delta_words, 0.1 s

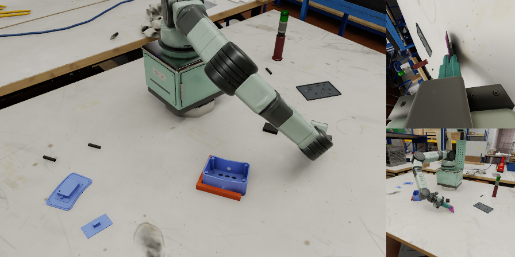R 407 786 896, 34 53 78, -21 85 -49, 1. Camera 816, 0 65 76, 100 0 0

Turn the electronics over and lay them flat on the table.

R down 4 tipaway 0 open 2
